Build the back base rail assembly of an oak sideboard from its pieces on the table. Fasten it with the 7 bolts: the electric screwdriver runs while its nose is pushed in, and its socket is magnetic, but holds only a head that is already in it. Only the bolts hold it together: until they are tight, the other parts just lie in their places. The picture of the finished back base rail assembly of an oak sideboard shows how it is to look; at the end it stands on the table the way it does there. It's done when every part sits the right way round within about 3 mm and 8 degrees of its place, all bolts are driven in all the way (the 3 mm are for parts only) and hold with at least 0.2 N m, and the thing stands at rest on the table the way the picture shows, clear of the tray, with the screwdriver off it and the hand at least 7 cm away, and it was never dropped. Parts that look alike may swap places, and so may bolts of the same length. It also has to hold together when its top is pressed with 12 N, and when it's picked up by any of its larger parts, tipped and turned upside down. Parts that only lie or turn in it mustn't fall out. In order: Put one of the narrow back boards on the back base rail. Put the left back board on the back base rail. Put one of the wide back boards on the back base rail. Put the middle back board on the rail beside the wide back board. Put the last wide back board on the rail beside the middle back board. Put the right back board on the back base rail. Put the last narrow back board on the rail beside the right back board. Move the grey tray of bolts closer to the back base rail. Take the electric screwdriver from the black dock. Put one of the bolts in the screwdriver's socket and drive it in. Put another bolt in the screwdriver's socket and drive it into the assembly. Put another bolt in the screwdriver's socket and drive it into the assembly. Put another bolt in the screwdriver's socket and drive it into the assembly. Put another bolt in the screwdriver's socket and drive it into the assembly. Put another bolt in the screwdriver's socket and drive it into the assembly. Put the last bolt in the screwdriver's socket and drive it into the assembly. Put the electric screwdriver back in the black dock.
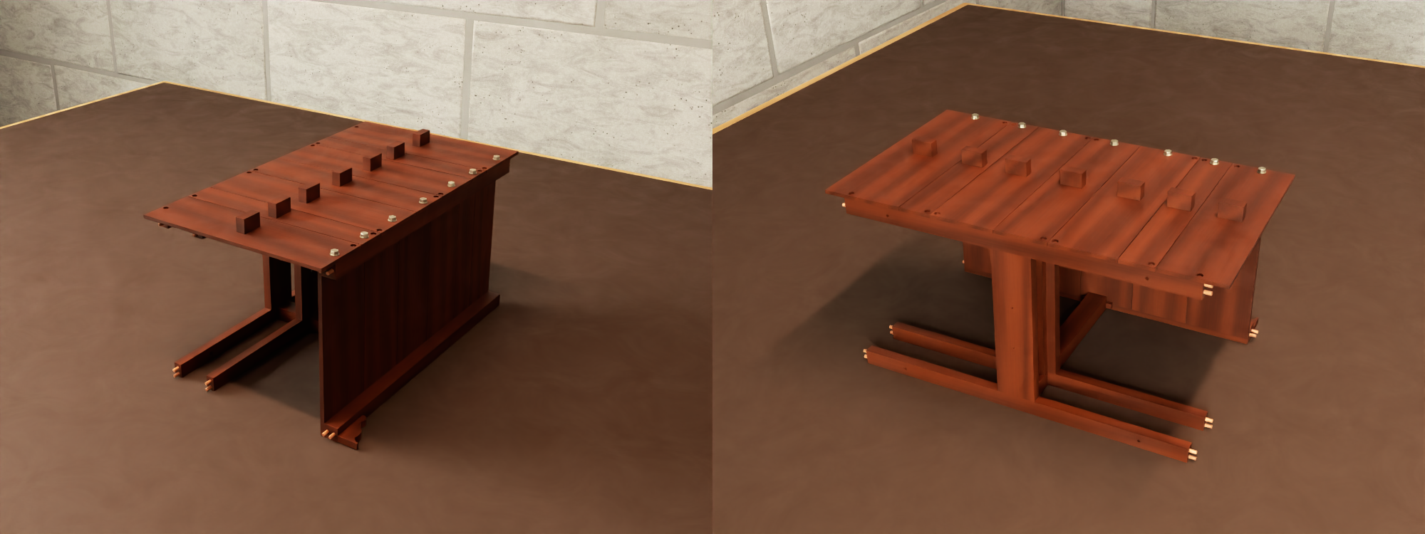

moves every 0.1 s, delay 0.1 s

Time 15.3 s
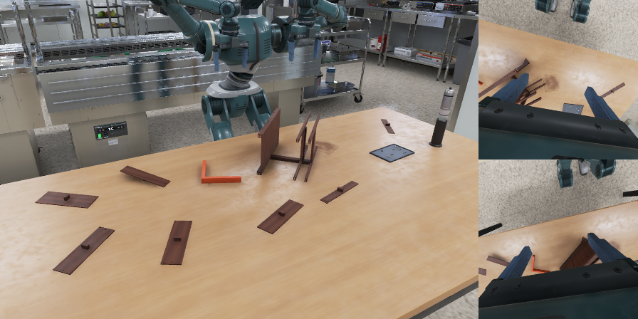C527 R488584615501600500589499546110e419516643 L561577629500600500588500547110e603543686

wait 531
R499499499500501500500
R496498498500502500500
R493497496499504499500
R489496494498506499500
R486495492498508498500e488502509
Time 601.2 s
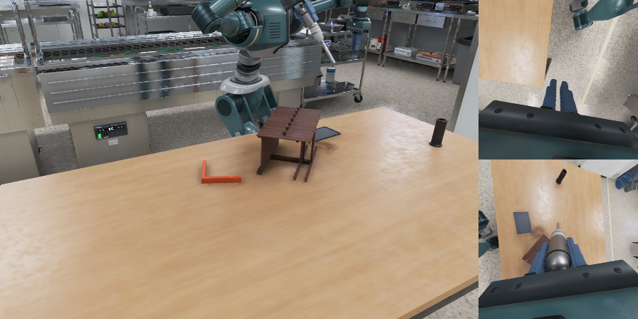C527 R563539595556582484552451430034e469532578 L634581709499600500456499590009e626529780

B512536554
B511535553
B511534551
B510530546
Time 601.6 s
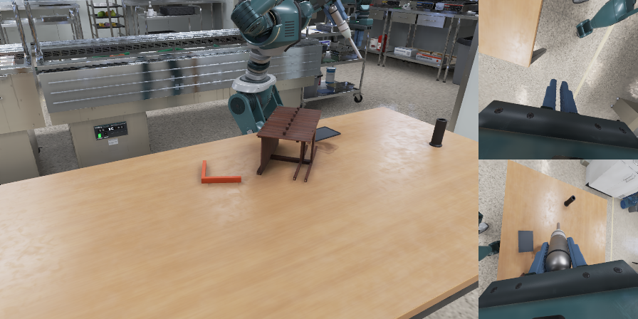C527 R593539614557582493563451439034e502532582 L644581737499600500442500582009e625529806

B508525538
B506519529
B504512519
B503505509
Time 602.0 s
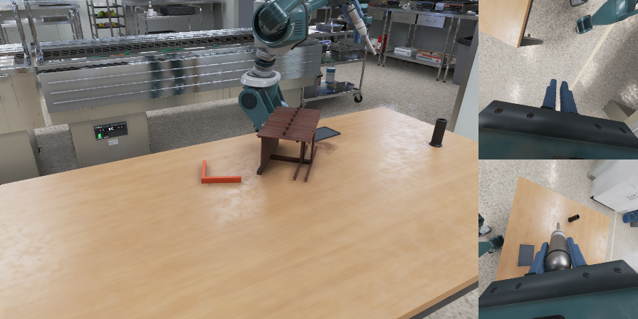C527 R610539629558582499568451446034e525532589 L648581757499600500434500575009e622529825

B506503510
B514506522
B525511540
L503502502500500500500 B535516554
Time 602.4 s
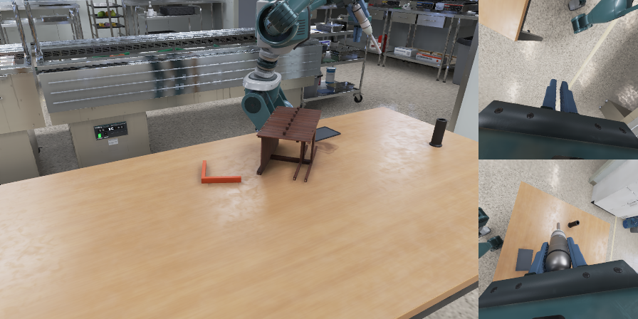C527 R618539632558581502571451449034e535532589 L650581762500600500430500572009e621529830

B541520564
B544522570
B543521569
B541519564
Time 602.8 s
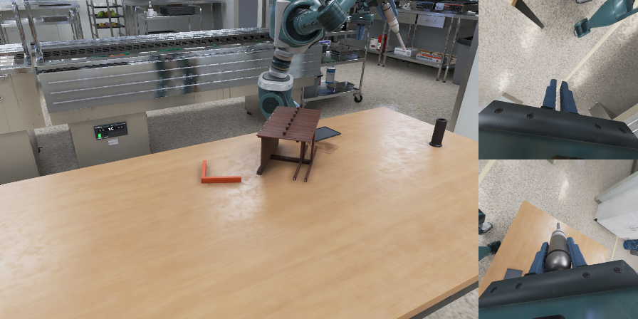C527 R653539653556582513579451464034e576532594 L661581787500600500418500557009e619529846

B534516553
B526512541
B514506523
hold
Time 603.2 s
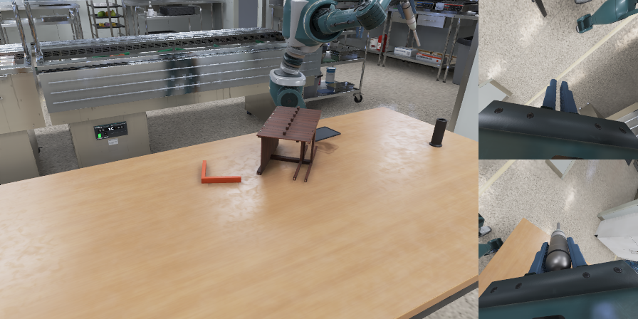C527 R678539673554582521584451476034e613532604 L665582806499600500411500545009e614529860

hold
hold
hold
hold
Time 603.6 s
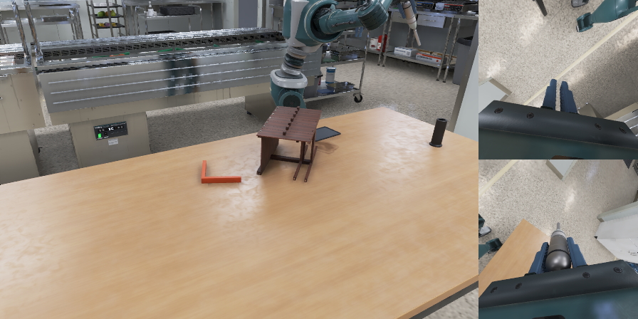C527 R677539673554582521584451476034e616532605 L665581806500600500411500545009e614529861

hold
hold
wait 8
R500499498500500500500
R501499493500500501500
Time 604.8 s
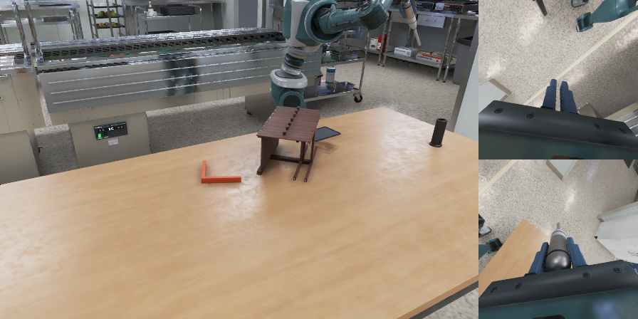C527 R678539673554582521584451476034e616532605 L665581806500600500411500545009e614529861

R503503485499500503500
R505510473498500505500
R507517463497500507500
R509521456497500508500
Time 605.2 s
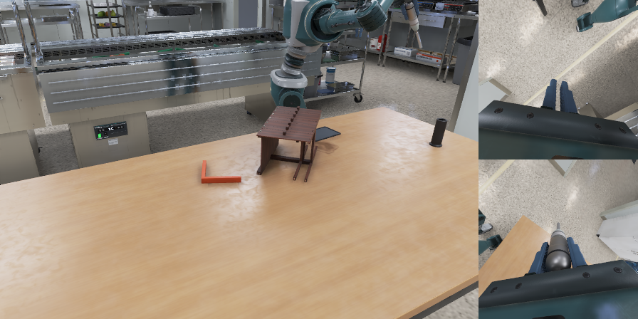C527 R679541667550584520586454477034e614534604 L665581806500600500411500545009e614529861

R510524453496500509500
R510525453496500509500
R510525453496500509500
R510525453496500509500
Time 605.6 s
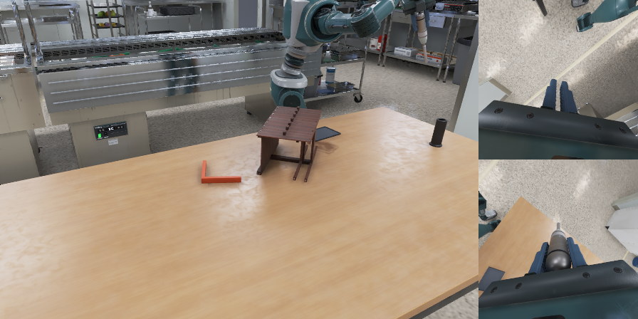C527 R683551648539591516591465479034e609539602 L665581806500600500411500545009e614529861

R510525453496500509500
R509524453496501508500
R509525453496501508500
R510525454496500509500
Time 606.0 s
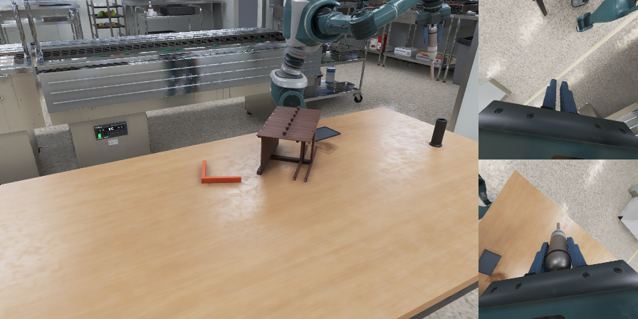C527 R688562628526596511595476481034e608541602 L665581806500600500411500545009e614529861

R510525455496500509500
R510526455496500509500e514496504
R509527457496500508500
R509528461497500507500
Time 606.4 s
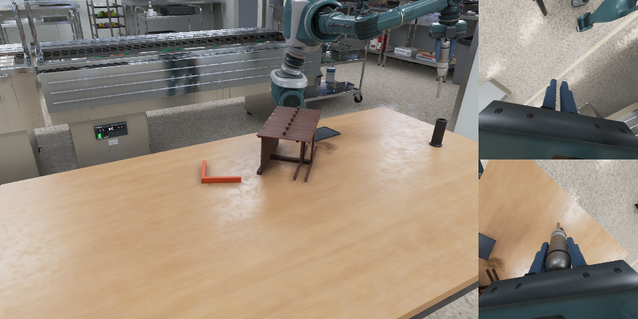C527 R692574608513599506598488481034e613541603 L665581806500600500411500545009e614529861

R507527469497500506500
R505521480
R502518491499500501500
R501519497
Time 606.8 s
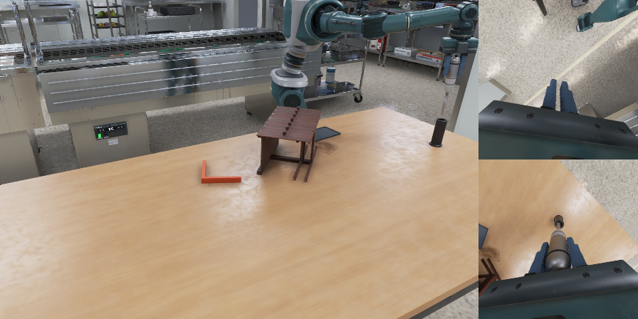C527 R694585594504600502598496482034e619542605 L665581806499600500411500545009e614528861

R500524500
R499531501
R499536501
R500537500
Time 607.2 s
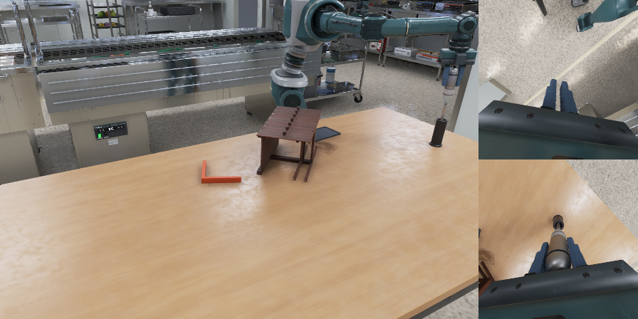C527 R695596594504600502598496482034e618544605 L665581806500600500411500545009e614528861

R501534500
R500527501
R500518501
R500511500
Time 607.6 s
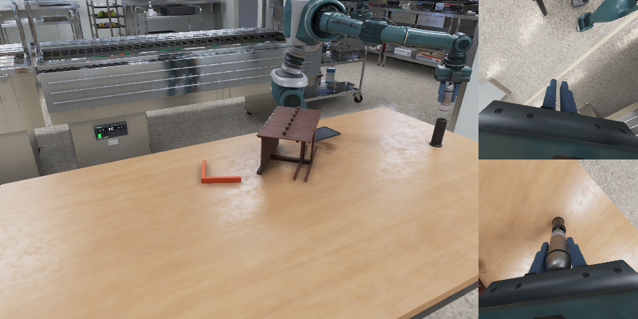C527 R695611594504600502598497482034e619548605 L665581806500600500411500545009e614528861

R499506499
hold
R498501499
hold
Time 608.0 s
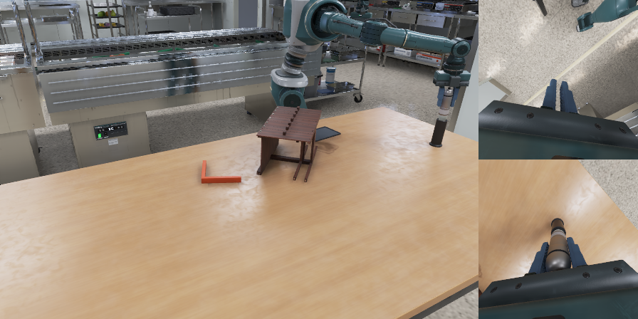C527 R695614594505600502598495482034e619548605 L665581806500600500411500545009e614528861

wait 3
R498501499499500502526
hold
hold
R499500500
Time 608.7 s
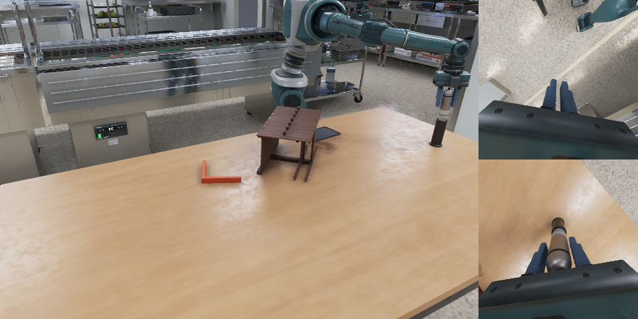C527 R695614594504600502598496482046e619549605 L665581806500600500411500545009e614528861

hold
hold
R500495500
R500485500
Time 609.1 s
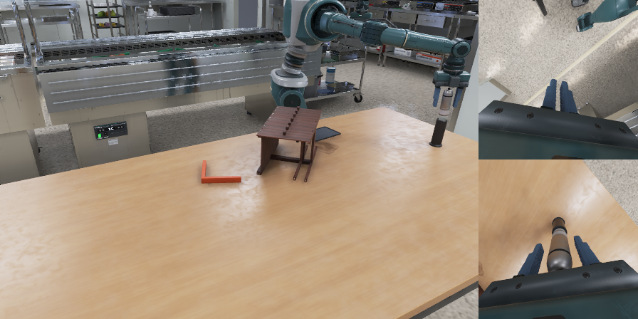C527 R695614594503600501598497482060e619549605 L665581806500600500411500545009e614528861

R500473500
R500462500
R500457501
R501455501
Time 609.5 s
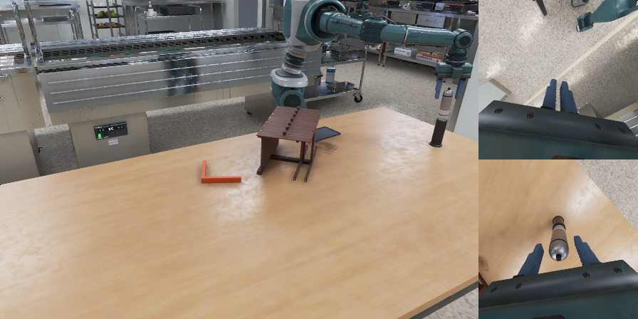C527 R694604594504600501598497482060e618546605 L665581806500600500411500545009e614528861

R501461500
R500469500
R500481500
R500492500
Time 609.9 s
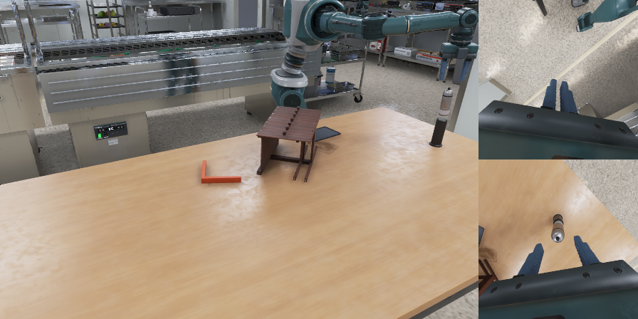C527 R695587594504600502598497482060e619543605 L665581806500600500411500545009e614528861

hold
hold
hold
hold
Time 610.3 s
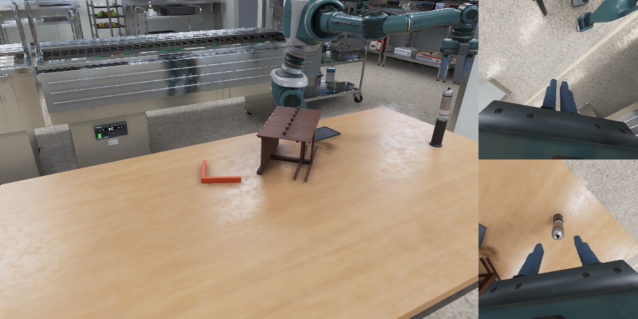C527 R695585594503600501598497482060e620543605 L665581806500600500411500545009e614528861

hold
hold
hold
hold
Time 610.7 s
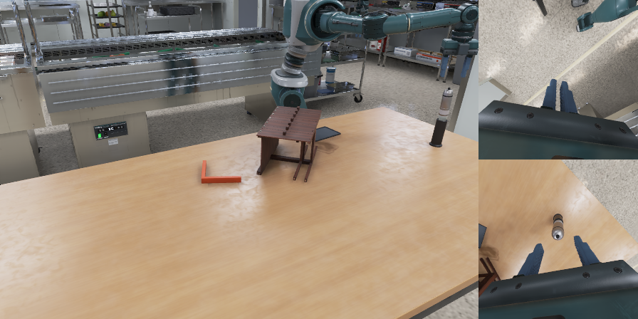C527 R695585594503600501598497482060e620543605 L665581806500600500411500545009e614528861

hold
hold
hold
hold
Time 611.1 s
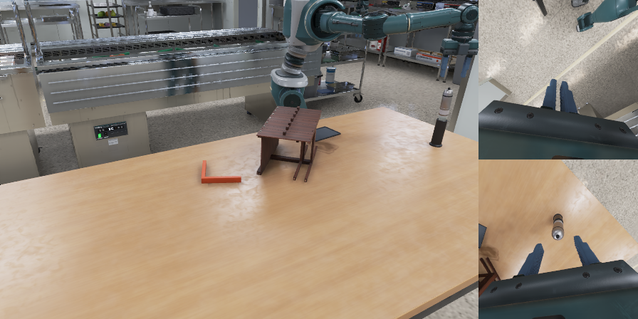C527 R695585594503600501598497482060e620543605 L665581806500600500411500545009e614528861

done
